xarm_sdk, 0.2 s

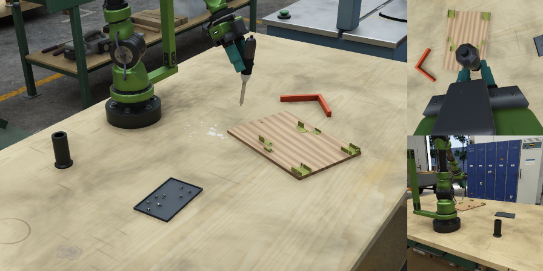R 340 88 974, 53 -4 -85, -8 -100 0, 28. Camera 1064 -1059 1503, -53 70 -48, 80 59 -2
arm.set_servo_cartesian([340.0, 87.9, 974.1, 180.0, -32.0, -4.4])
arm.set_gripper_position(250)

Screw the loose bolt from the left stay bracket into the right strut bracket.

arm.set_servo_cartesian([348.4, 82.5, 960.6, 180.3, -34.8, -19.9])
arm.set_gripper_position(1)
